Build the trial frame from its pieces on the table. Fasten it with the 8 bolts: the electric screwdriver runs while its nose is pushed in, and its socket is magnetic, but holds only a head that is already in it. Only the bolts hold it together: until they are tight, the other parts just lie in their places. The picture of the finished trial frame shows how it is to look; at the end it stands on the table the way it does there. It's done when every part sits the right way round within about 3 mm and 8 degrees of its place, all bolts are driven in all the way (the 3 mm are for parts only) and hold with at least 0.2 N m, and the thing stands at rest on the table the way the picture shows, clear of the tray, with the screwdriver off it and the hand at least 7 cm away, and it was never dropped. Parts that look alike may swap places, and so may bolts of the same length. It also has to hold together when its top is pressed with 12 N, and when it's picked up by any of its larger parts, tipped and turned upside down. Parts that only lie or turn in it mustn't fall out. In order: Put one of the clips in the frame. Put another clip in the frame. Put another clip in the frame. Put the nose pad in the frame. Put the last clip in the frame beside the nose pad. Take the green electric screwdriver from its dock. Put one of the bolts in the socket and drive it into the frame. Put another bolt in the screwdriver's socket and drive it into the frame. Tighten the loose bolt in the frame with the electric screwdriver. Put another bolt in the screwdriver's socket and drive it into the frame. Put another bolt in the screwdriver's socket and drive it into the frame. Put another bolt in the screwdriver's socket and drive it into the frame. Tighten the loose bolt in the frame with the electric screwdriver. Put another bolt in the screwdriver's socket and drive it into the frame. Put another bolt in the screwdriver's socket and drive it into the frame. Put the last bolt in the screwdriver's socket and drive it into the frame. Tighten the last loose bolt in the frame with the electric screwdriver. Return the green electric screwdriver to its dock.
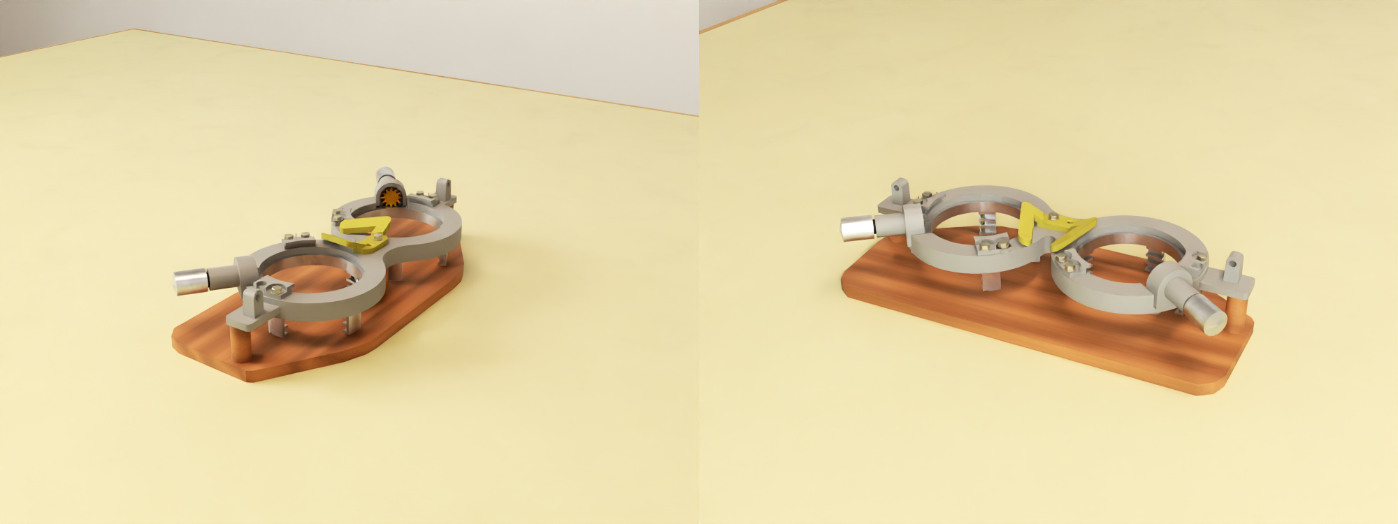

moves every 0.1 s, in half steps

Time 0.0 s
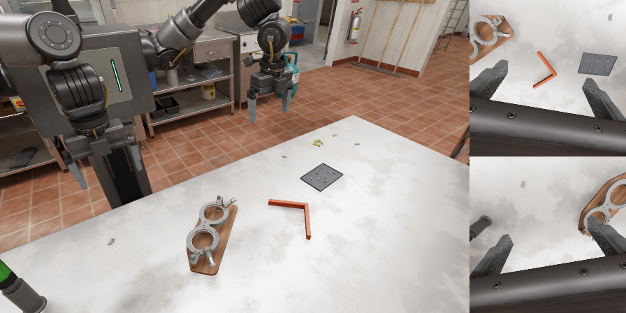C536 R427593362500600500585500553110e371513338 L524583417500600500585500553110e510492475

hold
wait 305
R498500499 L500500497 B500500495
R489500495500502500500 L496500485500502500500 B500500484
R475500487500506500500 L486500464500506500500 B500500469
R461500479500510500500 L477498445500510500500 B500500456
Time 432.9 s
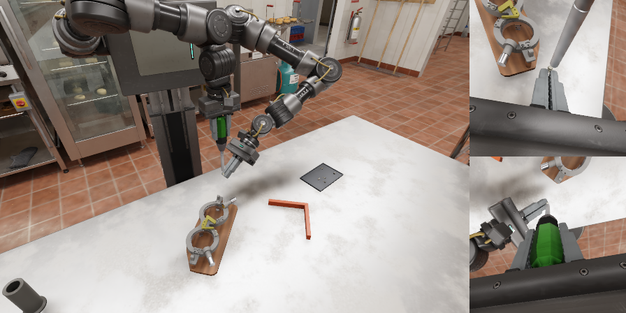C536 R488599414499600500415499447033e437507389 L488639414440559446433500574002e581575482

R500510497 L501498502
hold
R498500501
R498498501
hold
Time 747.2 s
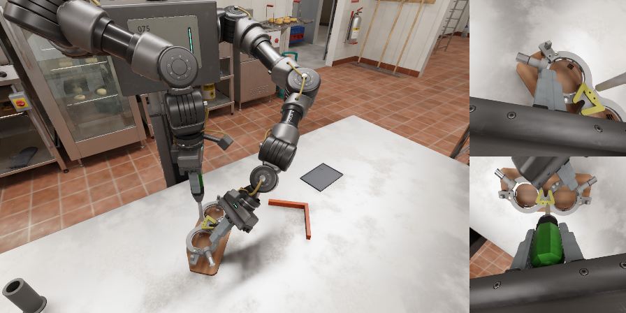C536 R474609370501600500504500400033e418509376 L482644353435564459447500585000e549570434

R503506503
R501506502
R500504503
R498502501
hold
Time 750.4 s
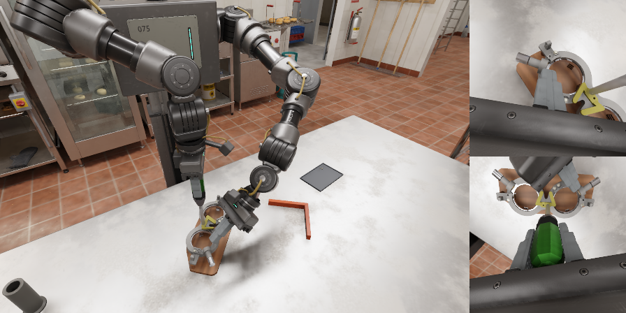C536 R474613370501600500504500400033e420512376 L482644353435564459447500585000e549570434

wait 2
L500500500
hold
R500502500 L500502500
R498504501 L501504502502500499500
R498506501 L501508502
R500508500 L501510502
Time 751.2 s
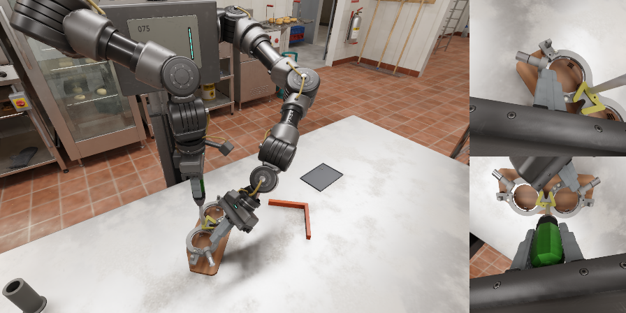C536 R474613370501600499504499400033e419512376 L482644353435564459447500585000e549570434

R500508500 L500512500
R501508502 L502510499
L500508500
R500508500 L500506500
L500506500
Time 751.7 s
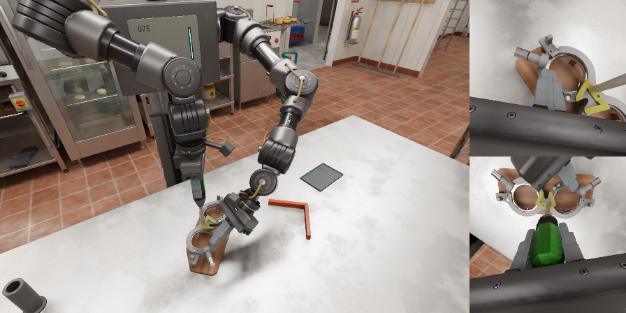C536 R474614370501600499504499400033e420513376 L482647353435564459447500585000e548571434

R500508500 L502508499
hold
L500510500
R500508500
L501510502
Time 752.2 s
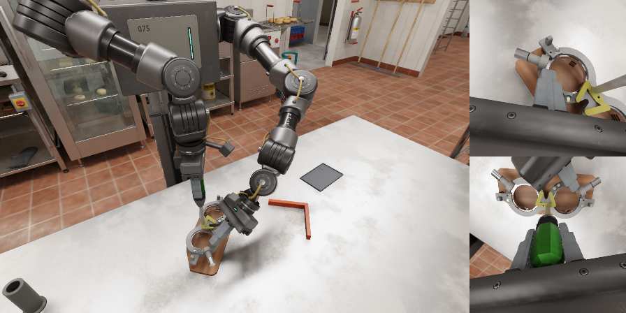C536 R474614370501600499504499400033e420513376 L482647353435564459447500585000e547572434

hold
R500508500
hold
hold
R500508500
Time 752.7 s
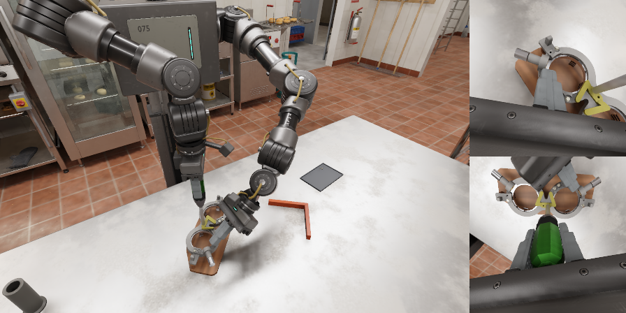C536 R474614370501600499504499400033e420513376 L482647353435564459447500585000e547572434

Re503500500
hold
R500508500
hold
hold
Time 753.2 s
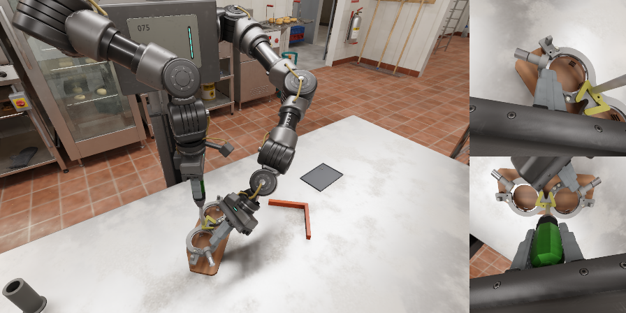C536 R474614370501600499504499400033e420512376 L482647353435564459447500585000e547572434

R500510500
hold
hold
hold
hold
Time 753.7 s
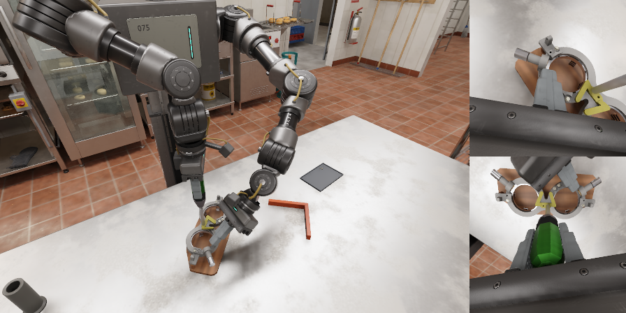C536 R474614370501600499504499400033e420512376 L482647353435564459447500585000e547571434

R500510500
hold
hold
hold
hold
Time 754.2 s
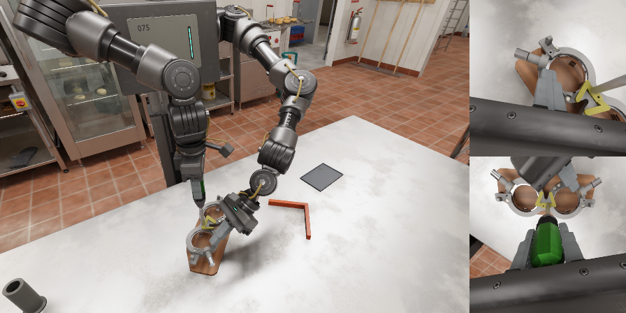C536 R474615370501600499504499400033e420513376 L482647353435564459447500585000e547571434

R500510500
hold
hold
hold
hold
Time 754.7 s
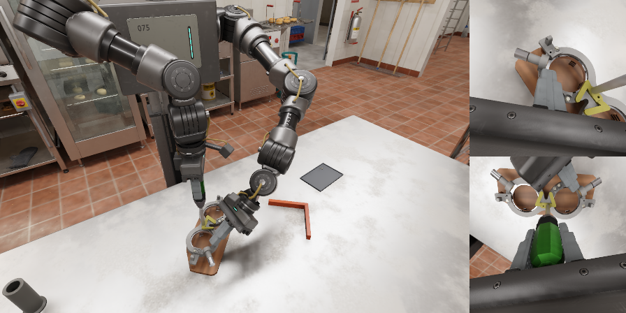C536 R474615370501600499504499400033e420513376 L482647353435564459447500585000e547571434

hold
hold
hold
hold
hold
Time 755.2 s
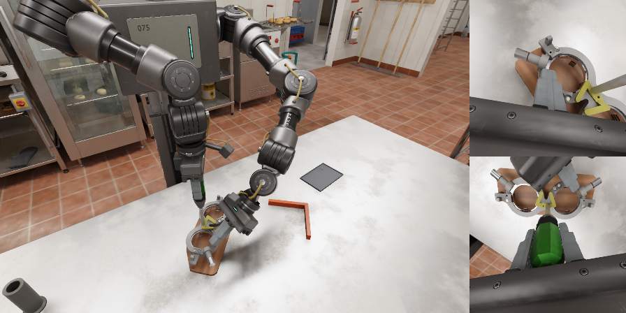C536 R474615370501600499504499400033e420513376 L482647353435564459447500585000e547571434

hold
hold
hold
hold
hold
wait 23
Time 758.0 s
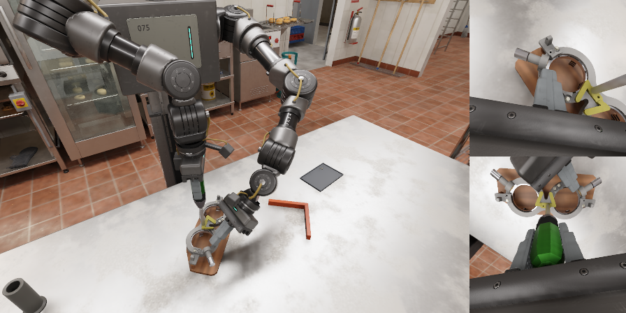C536 R474615370501600499504499400033e420513376 L482647353435564459447500585000e547571434

hold
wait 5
R500506500
R500504500
R502500499
R502496499
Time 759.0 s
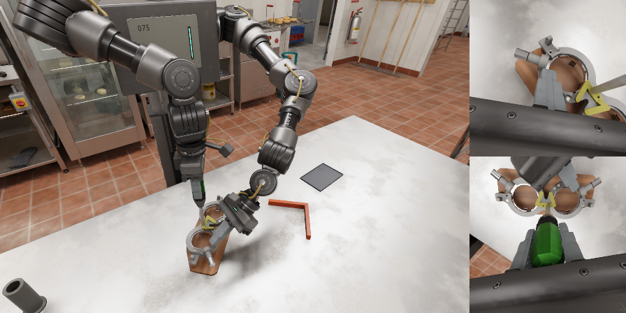C536 R474614370501600499504499400033e420512376 L482647353435564459447500585000e547571434

R500492500
R500488500
R500484500 L503510503502500499500
R500486500
R500490497 L503508503
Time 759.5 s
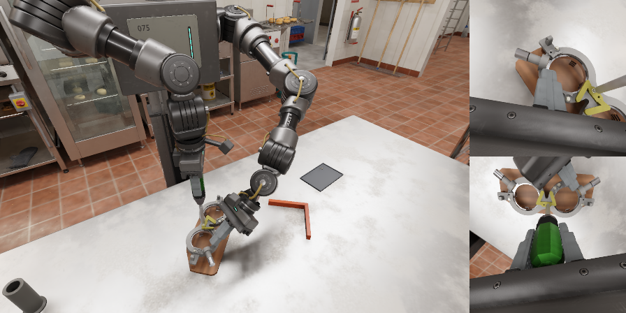C536 R474612370501600500504500400033e420511376 L482647353435563459447500585000e547572434

R502490499 L505504503
R502486506500504500500 L511498507
R506482516500512500500 L517486512504500499500
R510476531500522500500 L528478521507496499500
R514470548500530500500 L540476532510492500514
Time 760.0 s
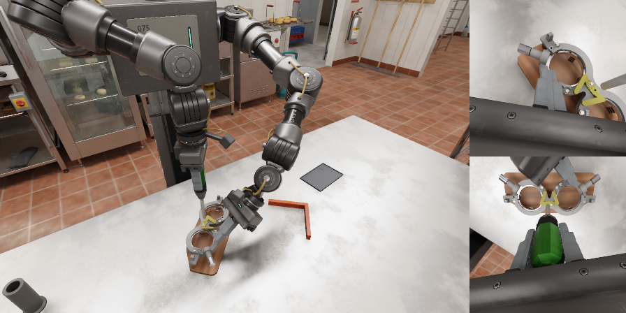C536 R475608373501600500495500400033e420508377 L486645356436565460446498584000e552569436

R518468566500542500500 L552484547517486499512
R522470580501552502500 L561492558526480500500
R524474589501558502500 L565500566531476500500
R526474590500560500500e535492526 L568502569533474499500
R524472589500560500500 L572504571533470496500
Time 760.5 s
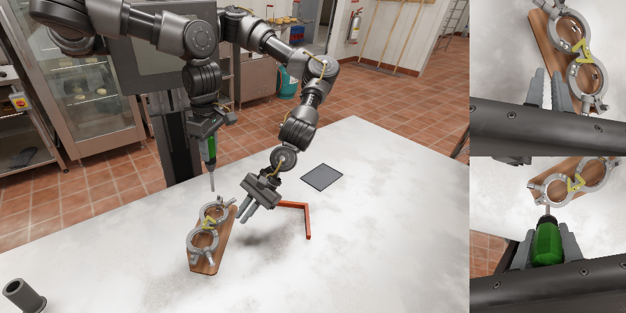C536 R481601395501600499449500414033e426506381 L503643371444575465431480569012e567563447

R522470586500558500500 L576504572533468496500e547474547
R517476574500550500500 L577506574532468497500
R516482563500542500500 L580508577532468497500
R513490544501530502500 L578510575530466496500
R509494529503518500500 L577508574529464494500
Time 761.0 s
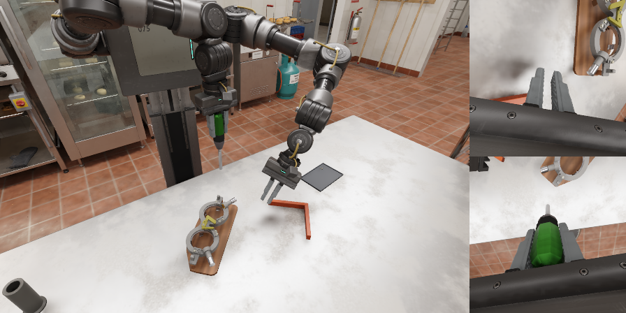C536 R486595413500600499418499443033e435505388 L524644392456586472413467536012e579558462

R504496515502510499500 L577508574528464493500
L578504575526464491500
R498498501 L579504573526464491500e524476545
L577504571525464492500
L577504571524462491500
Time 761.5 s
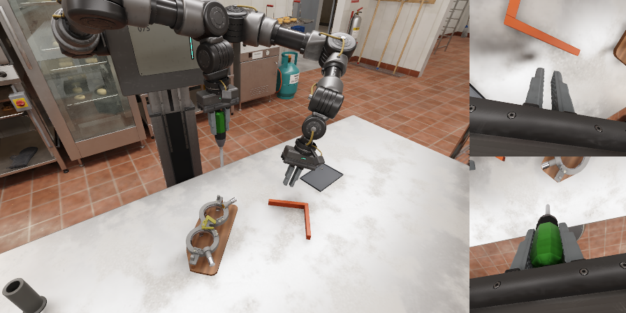C536 R487595415501600500415500447033e435505388 L543646410470593481405469500012e586553476

L579504573522460489500
L577504571521462488500
L574504571518462487500
L574506571517460486500
L574506571517460486500
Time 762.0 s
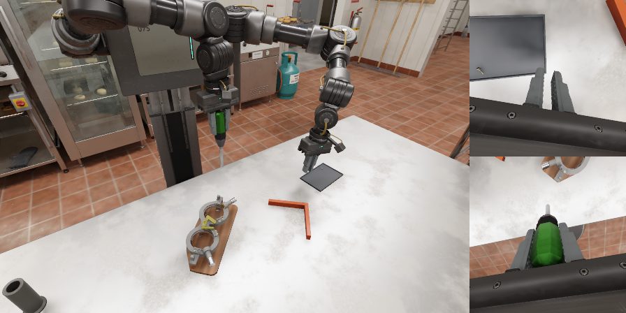C536 R487595415501600500416500447033e435505388 L567647431487599491412484456012e590550489

L569508567514464486500e508488535
L565512563513466487500
L554512549509472490500
L538512536506480492500
L524512522503488495500
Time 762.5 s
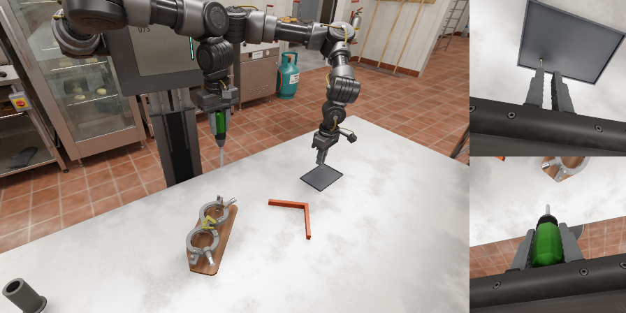C536 R487595415501600500416500447033e435505388 L582650445497600499426497433012e592548498

L512510511502494496500
L504506505
hold
hold
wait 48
L500504497
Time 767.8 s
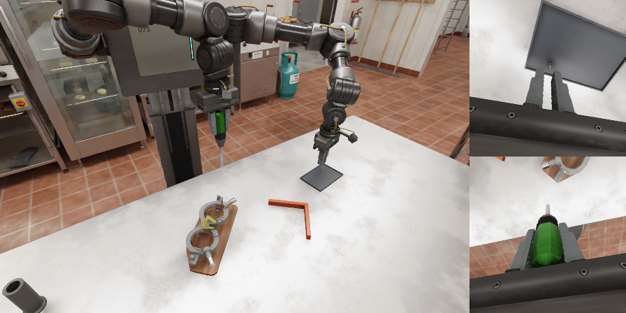C536 R487595415501600500416500447033e435505388 L584652448500600500429500430012e592549498

L503510495
L505516493
L504520492
L503522495
L502520499
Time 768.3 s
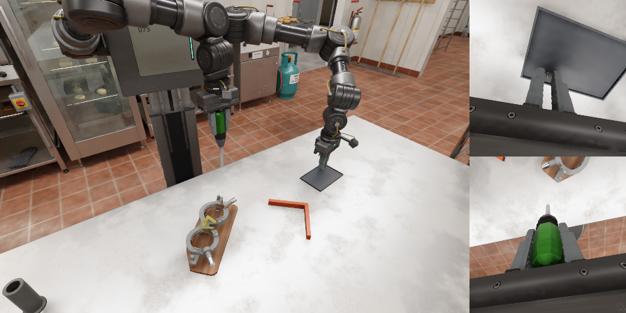C536 R487595415501600500416500447033e435505388 L585656446500600500429500430012e591552495

L500512500
L500506500
hold
hold
L500500500500500500497
hold
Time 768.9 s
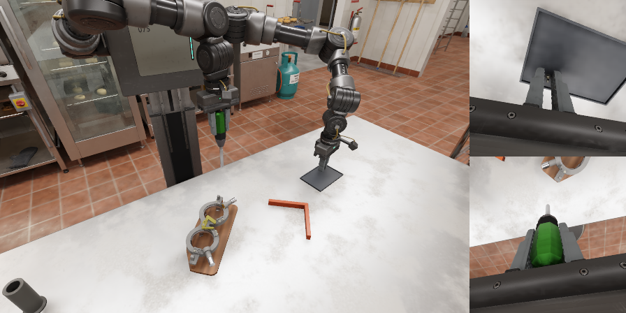C536 R487595415501600500416500447033e435505388 L585658446500600500429500430012e591553495

hold
L498498501500500500497
hold
hold
hold
L500498500
